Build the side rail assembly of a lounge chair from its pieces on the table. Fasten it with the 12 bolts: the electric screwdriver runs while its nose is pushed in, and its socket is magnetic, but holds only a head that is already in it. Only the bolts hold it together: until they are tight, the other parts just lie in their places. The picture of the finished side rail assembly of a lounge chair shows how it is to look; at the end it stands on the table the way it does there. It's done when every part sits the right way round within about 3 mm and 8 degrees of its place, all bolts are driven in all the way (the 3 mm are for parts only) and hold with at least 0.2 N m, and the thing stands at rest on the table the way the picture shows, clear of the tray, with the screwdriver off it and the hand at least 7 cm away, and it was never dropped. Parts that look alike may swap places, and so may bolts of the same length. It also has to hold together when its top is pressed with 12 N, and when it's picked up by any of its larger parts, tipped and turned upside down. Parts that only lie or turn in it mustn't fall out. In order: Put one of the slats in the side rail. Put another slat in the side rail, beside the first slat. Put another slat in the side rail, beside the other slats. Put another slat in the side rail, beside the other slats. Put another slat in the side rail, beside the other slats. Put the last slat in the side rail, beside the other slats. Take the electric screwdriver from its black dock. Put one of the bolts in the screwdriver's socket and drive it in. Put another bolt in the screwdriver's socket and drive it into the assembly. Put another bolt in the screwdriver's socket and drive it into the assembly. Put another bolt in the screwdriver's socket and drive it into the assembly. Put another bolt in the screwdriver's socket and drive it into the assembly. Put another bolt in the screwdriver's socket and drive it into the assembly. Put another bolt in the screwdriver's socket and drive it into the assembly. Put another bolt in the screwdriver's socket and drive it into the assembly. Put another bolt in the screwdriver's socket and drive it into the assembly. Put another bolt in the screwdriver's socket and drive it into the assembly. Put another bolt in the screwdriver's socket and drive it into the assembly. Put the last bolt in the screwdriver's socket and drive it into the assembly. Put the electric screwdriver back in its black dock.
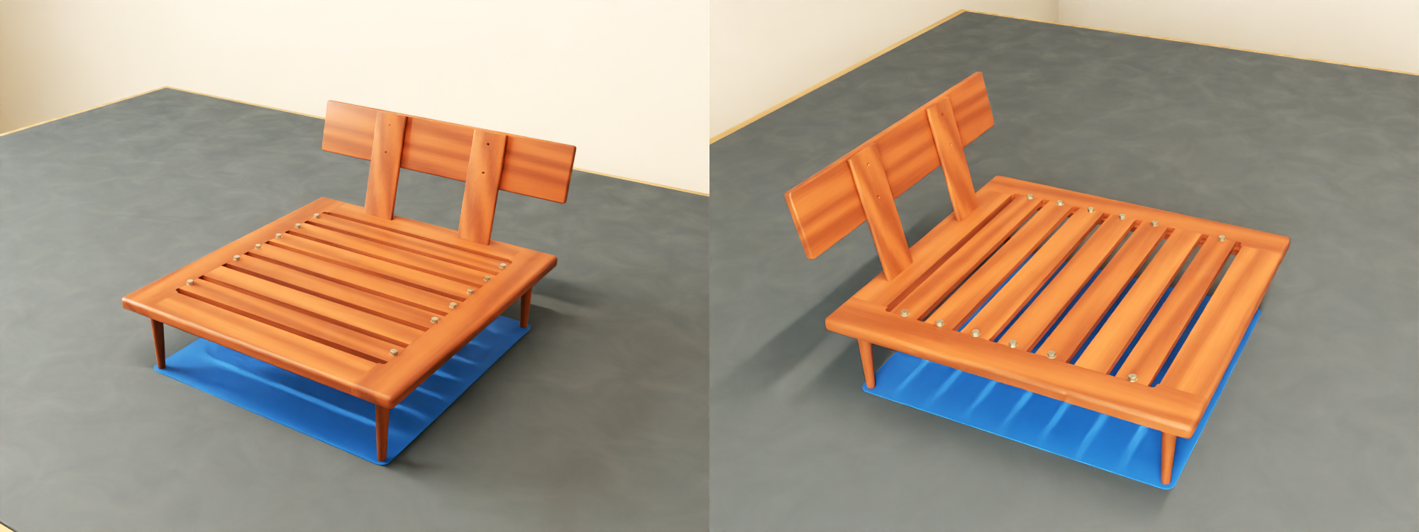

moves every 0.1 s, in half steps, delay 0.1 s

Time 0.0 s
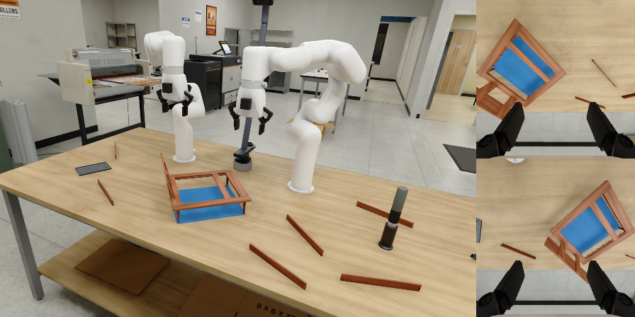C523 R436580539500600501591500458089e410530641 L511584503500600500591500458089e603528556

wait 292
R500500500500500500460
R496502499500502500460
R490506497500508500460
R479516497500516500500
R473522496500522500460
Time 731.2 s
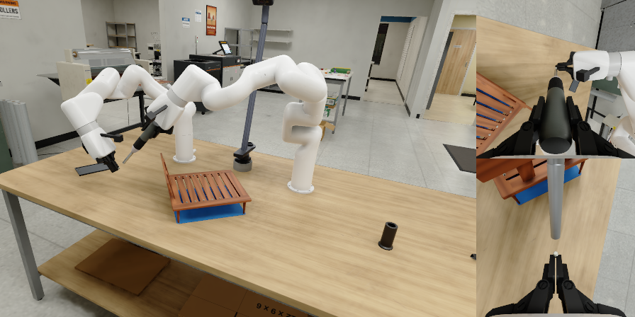C523 R382629505550586492483501401002e368559614 L421587498437577509427437526032e560536519

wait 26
R500498500
R504496501
R508490501
R514486498
R516484496
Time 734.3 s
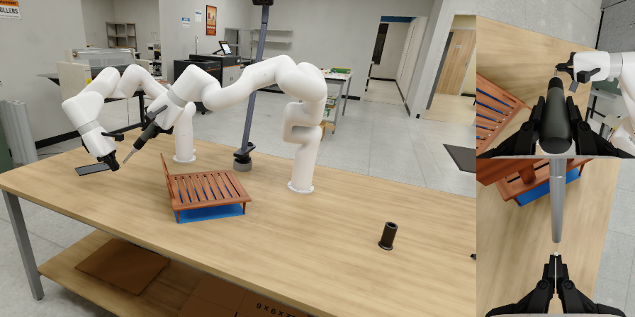C523 R383627505550586492483500401002e368559615 L421587498437577509427437526032e560536519

R514484496
R512486498
R508486499
R506490499
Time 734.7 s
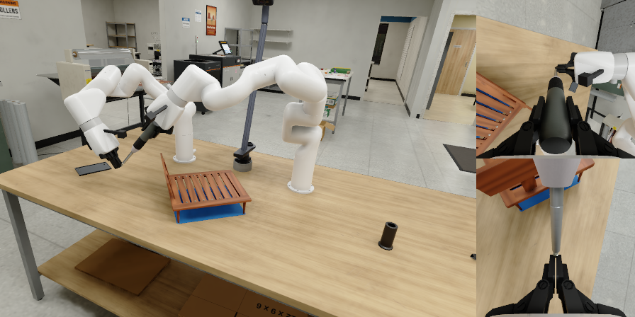C523 R386624504550586492483501401002e369557615 L421587498437577509427437526032e560536519

hold
R502498500
R502496498
R504494497
R506496499
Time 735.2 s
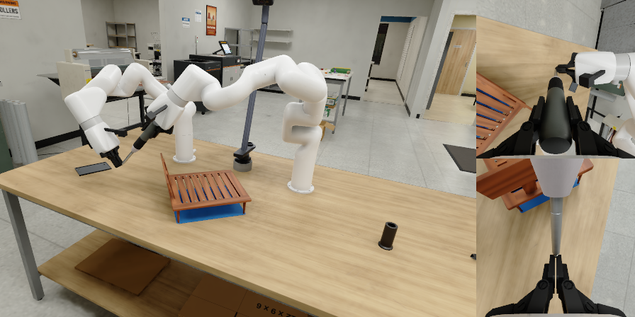C523 R387623504550586492483501401002e369557615 L421587498437577509427437526032e560536519

R506500499
R508502499
R504502499500500502500
R504498499501500510500 L498498500
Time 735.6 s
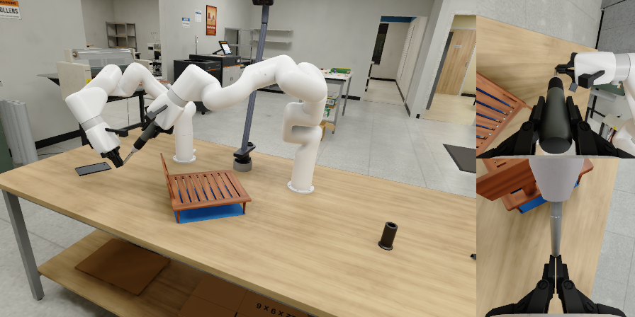C523 R388623504550586492483501401002e369557615 L421587498437577510427437526032e560536519

R502496500502500516500 L498498500496504503500
R502496500502500514500 L498498500488514504500
R500496500504500512500 L496500501481524507500
R498496500501498510500 L496498499477528507500
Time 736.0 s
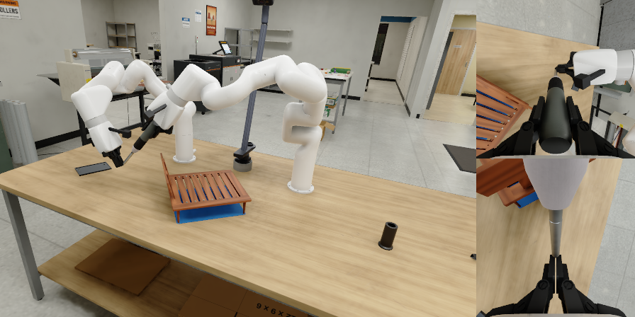C523 R388623504541591493483500402002e372553614 L421587498438578509429439535032e560536518

R500496500501498508500 L496498501477530507500
L496500501477528507500
R502498500500500502500 L498500500475528507500
L498500500475530507500
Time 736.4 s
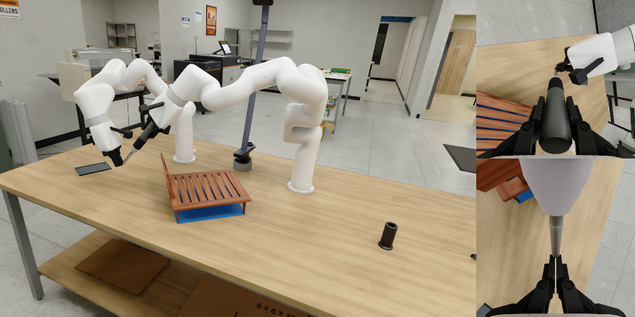C523 R387622504536593494483500401002e374551613 L421587498437577509442445560032e561537516

L498500500477528507500
L498500498477528507500e503512479
L498500500477528507500
R502498500500500498500 L498498498477528507500
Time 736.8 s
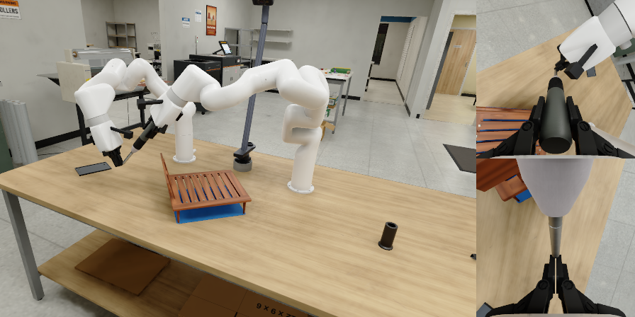C523 R387622504535593494483500401002e374550613 L421587498437577509459457580032e561539513

R502498500500500500500 L496498501477530507500
R500496500501500506500 L496498501476530505500
R500494500501500508500 L498498500477528507500
R502496500501500506500 L500500500477528507500
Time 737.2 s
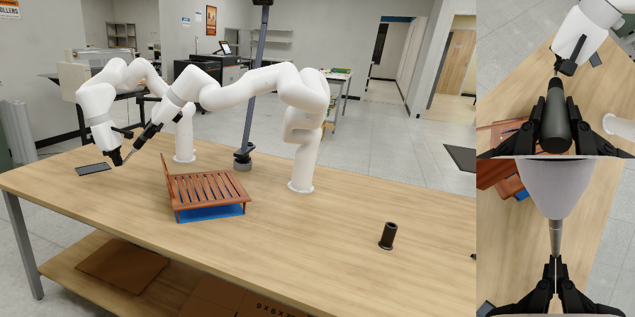C523 R387622504532595495483500401002e375550613 L420587498437577510480471594032e562541510

R502498500 L500502500479526507500
L500500498488514504500
hold
hold
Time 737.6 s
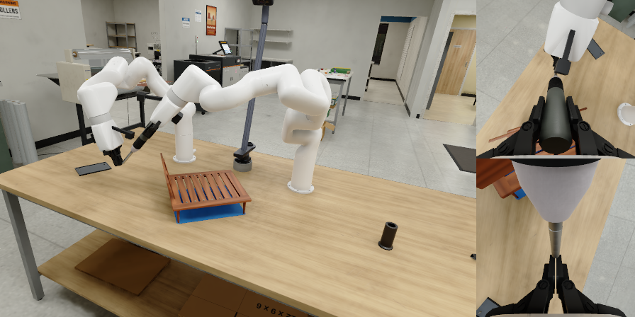C523 R387622504530595495483500401002e376548613 L420587498436576510495482598032e563542508

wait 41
R502500500500500498503
hold
hold
R500500500
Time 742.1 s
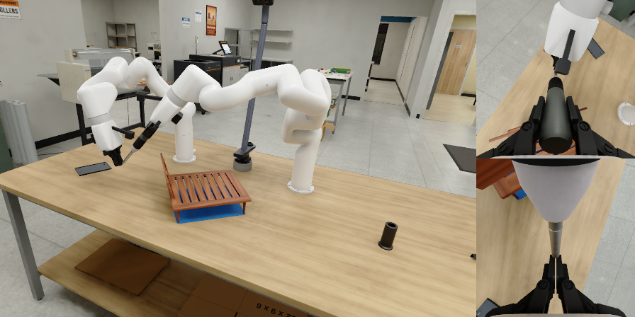C523 R387622504531595495483500401004e376549613 L420587498436576510494482598032e563542508

hold
R496504501
R494506501 L502496500
R492508503 L506492501
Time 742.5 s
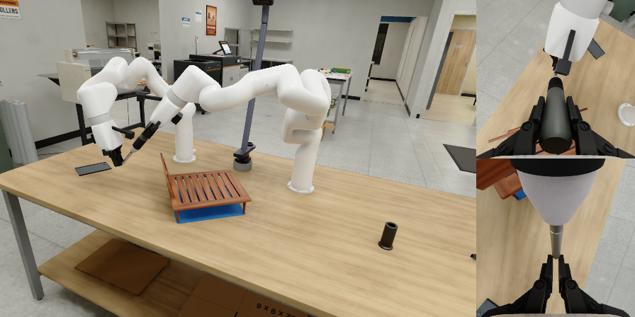C523 R387622504531595495483500401008e376549613 L420587498436576510494482598032e562542508

R489510511500502502503 L508482503
R481514523501504506503 L513472504500500498500
R470520534501508508503 L517462508499498496500
R464524545503512510503e517480536 L524452513499496496500
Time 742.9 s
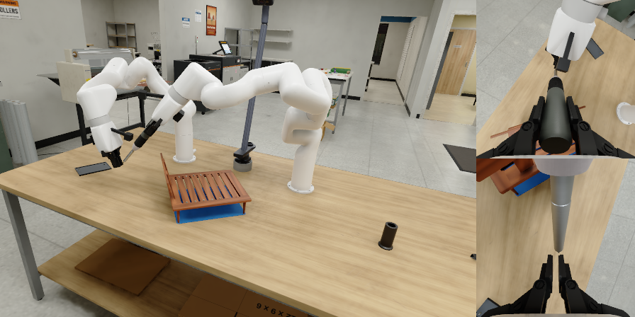C523 R385624506529596495481500402008e376548615 L422584499437577510494482598032e564541509

R455528558504516512503 L531448522497492492500
R452524567504520516503 L538446531498490488500
R448526580506522517503 L544452543498490484500
R451526585507522519496 L552464543497486480500e519470554
